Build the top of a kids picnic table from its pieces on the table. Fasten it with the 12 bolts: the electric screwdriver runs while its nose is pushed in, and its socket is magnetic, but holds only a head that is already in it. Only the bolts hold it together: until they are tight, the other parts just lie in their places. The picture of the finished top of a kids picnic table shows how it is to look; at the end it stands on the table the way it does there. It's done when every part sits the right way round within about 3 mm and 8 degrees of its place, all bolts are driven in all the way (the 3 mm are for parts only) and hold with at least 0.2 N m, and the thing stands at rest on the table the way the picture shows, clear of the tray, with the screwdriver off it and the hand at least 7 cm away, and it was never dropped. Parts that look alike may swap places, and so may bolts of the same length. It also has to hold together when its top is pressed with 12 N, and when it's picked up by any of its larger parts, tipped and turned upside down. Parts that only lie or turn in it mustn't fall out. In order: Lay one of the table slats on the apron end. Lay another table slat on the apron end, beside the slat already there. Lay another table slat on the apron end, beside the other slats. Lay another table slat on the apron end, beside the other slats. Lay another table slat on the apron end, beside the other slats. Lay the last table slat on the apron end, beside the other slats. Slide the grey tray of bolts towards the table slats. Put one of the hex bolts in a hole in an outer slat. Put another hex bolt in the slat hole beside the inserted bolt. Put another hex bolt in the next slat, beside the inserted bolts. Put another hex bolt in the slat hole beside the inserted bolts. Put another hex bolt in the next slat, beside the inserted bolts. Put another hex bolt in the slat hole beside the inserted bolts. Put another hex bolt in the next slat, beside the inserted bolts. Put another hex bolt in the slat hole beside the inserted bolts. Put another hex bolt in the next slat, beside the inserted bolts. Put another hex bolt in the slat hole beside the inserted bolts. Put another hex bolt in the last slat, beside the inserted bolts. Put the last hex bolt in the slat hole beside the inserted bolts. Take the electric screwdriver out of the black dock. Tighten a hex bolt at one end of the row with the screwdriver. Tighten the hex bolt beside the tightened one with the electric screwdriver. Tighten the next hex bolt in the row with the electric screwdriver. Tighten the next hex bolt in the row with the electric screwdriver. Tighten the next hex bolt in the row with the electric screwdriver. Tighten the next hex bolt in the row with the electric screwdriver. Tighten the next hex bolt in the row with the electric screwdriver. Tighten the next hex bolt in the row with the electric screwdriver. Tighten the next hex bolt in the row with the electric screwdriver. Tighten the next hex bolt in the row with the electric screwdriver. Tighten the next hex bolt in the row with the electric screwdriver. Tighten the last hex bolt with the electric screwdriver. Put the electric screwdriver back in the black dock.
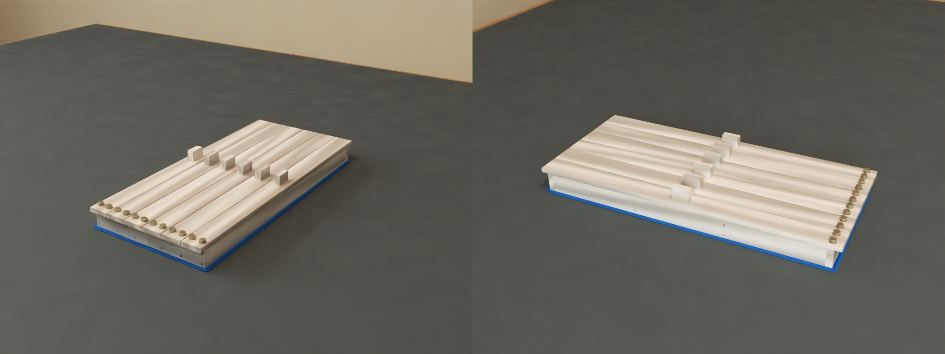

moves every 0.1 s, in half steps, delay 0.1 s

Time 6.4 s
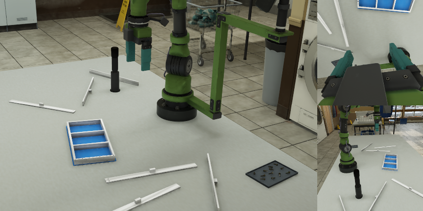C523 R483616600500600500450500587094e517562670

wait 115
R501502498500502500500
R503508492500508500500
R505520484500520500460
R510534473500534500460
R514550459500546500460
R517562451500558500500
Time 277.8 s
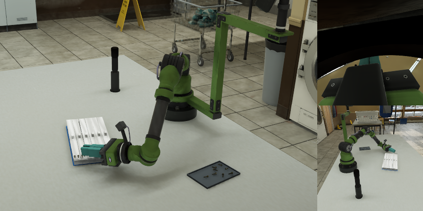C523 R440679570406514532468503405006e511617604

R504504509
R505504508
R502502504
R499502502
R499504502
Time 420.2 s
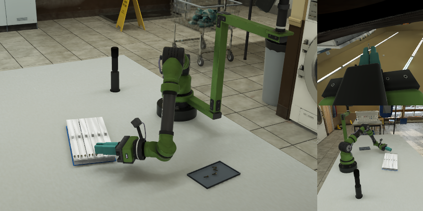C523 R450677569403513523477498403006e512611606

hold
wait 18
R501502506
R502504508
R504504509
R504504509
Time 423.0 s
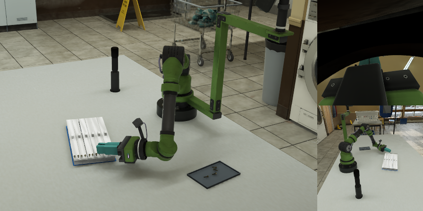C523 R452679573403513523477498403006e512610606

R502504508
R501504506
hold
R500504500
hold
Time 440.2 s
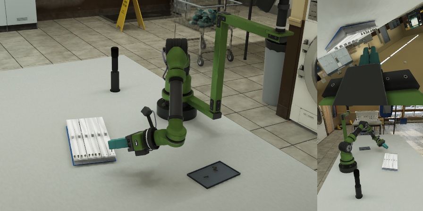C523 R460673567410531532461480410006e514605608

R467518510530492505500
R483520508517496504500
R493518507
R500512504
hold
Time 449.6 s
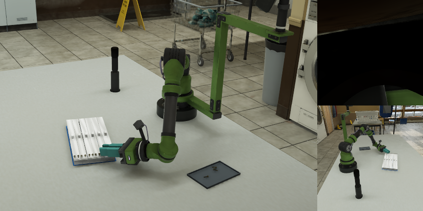C523 R454682575407518532468502405012e513611606

R520474494496500500500
R527466491488502497500
R538468489474506495500
R547472485461510494500
R553482484449514491500
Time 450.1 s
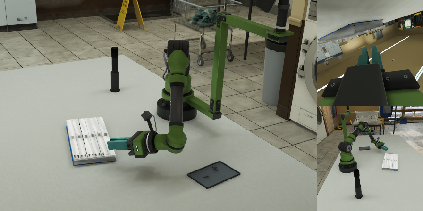C523 R464674572409527531464485408012e516603609

R556492483442520491500
R558496483440524490500e488476516
R561496482439526487500
R561498482439530487500
R561500482442534487500
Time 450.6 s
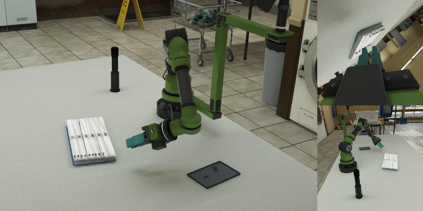C523 R481672567421554527442445440012e514596614

R561500482445536486500
R563500483448538485500
R561502482450542485500
R561504482451544483500
R564504482453546484500
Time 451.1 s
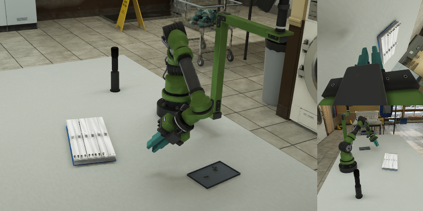C523 R496673563438575522422438492012e513593616

R564504482457550482500
R564506482458552480500e483498504
R561506482461552480500
R563508483466554478500
R566508483469556478500
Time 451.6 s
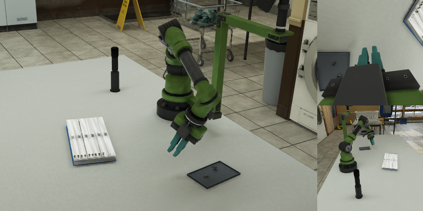C523 R516674558464593513426464557012e509592617

R566510483472556477500
R566510483476558475500
R563512483478558474500
R558514483481554474500e482508498
R549516486488544478500
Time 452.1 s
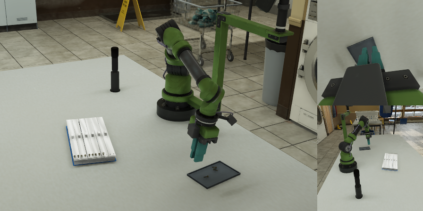C523 R534677553492600503463494593012e507593617

R535516489492532483500
R521512492495520490500
R509510496498510496500
hold
hold
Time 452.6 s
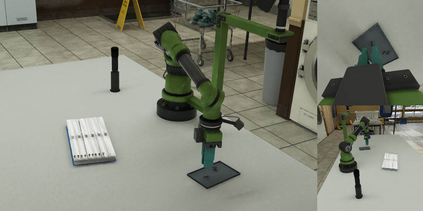C523 R539681551500600500480500598012e506595616

hold
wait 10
R502504501
R503510502500502500500
R508520505500504500500
R516534508500504500500
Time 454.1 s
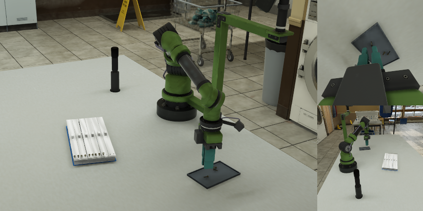C523 R540682552500600500481500598012e506595616

R519540507500506500500
R513536506
R507530504500502500500
R502520501
R501510498
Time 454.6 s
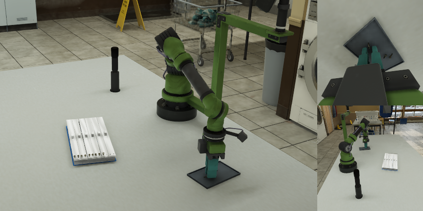C523 R543692553500600500484500599012e507599613

R501504498
hold
R500500500500500500488
hold
hold
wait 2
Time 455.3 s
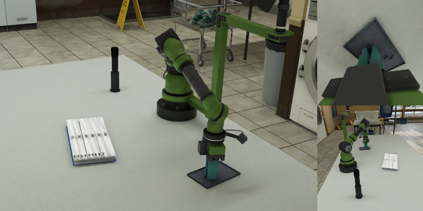C523 R543692553500600500484500599006e508599613

hold
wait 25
R500496500
R500488500
R494476501502496501500
R483466504503486507500e495488508
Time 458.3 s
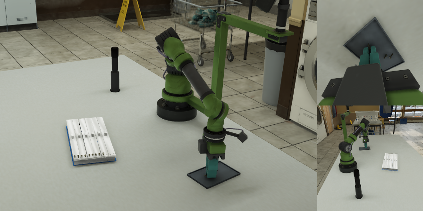C523 R543690553500600500483500599006e508598613

R468464506506474513500
R452466508510462518500
R441472510515450521500
R432476513520444525500
R428482516524440525500
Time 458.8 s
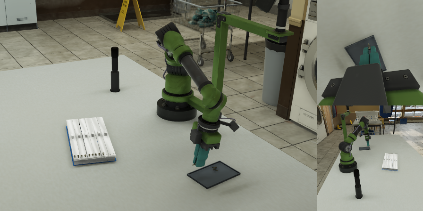C523 R529681556481598507448483584006e508594616

R428484513527440524500
R428484513530442524500
R428484513533444523500
R428486513536444521500
R429488514540446519500
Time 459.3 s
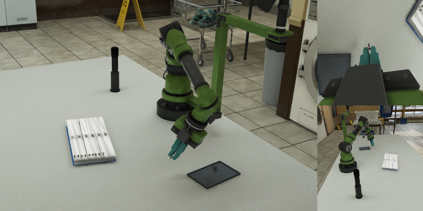C523 R511677559456588516422454541006e510593616

R429490514543448518500
R429492514546450517500
R429492514549454517500
R429492514551456516500e502514489
R430494512554458516500
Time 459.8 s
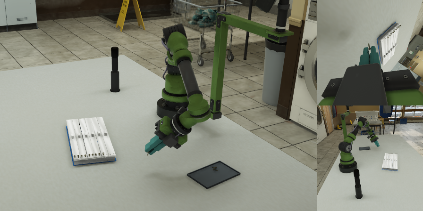C523 R489674563431568525428437472006e513595614

R429494511555460514500
R430494510558464513500
R430496512559468512500
R433498512562470511500
R431500511563472512500
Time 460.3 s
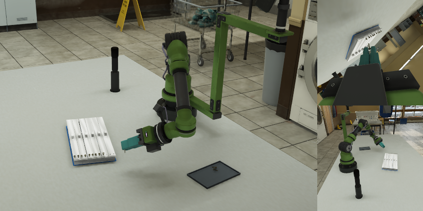C523 R471673566416546530450456425006e514599611

R436504511560478510500
R444508514557484508500
R458512514545488507500
R474518512530492505500
R486520510518496502500e491518492
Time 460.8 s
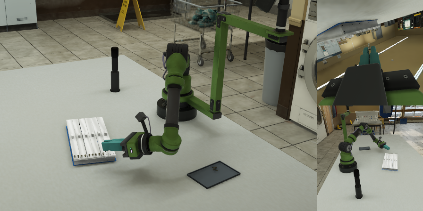C523 R456676570408521532467499406006e515609606

R496518507
R500512504
hold
R500502500
hold
hold
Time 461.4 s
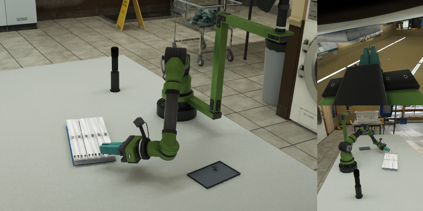C523 R455678571407520532468502405006e514611606

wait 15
R502502504
R505502508
R504502509
R504502509
R504504509
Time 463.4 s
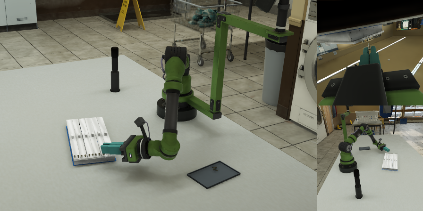C523 R456679573407520532468502405006e514610606

R504504509
R505504510
R505504510
R504502509
R504502509
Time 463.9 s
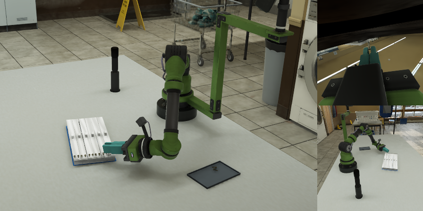C523 R457680575407520532468502405006e514609606

R502504508
hold
R500502500
R500504500
hold
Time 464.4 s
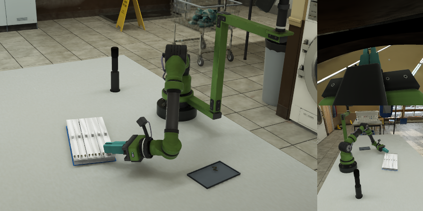C523 R457681576407520532468502405006e514609607

R498502499
R499502497
R500502500
R500504500
hold
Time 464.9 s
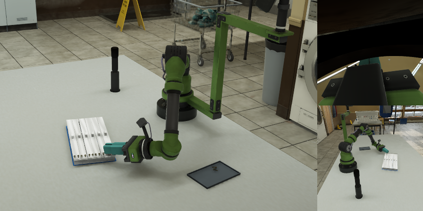C523 R457681576407520532468502405006e514610606

R500502500
R500504500
hold
R501504498
hold
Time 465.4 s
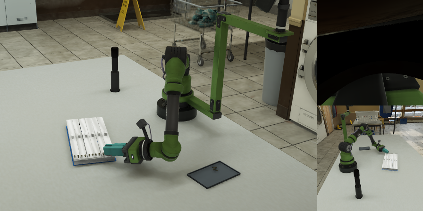C523 R457682576407520532468502405006e514610606

R500502500
hold
hold
hold
hold
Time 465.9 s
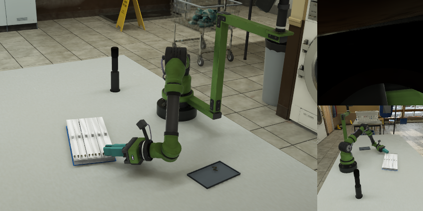C523 R457683576407520532468502405006e514611606

hold
hold
hold
hold
hold
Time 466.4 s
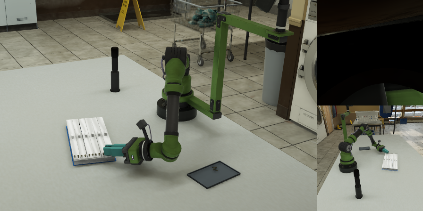C523 R457683576407520532468502405006e514611606

hold
hold
R500500500500500500514
R500500500500500500506
hold
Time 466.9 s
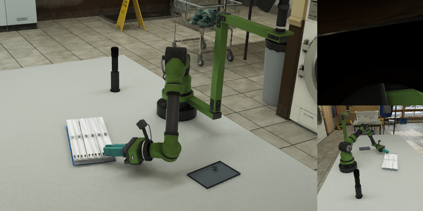C523 R457683576407520532468502405007e514611606

hold
hold
hold
hold
hold
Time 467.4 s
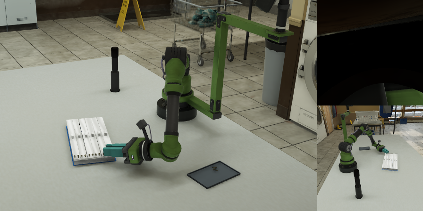C523 R457683576407520532468502405012e514611606

hold
hold
hold
hold
hold
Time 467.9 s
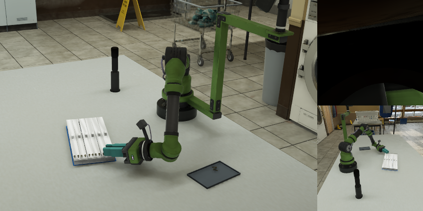C523 R457683576407520532468502405012e514611606

hold
hold
hold
hold
hold
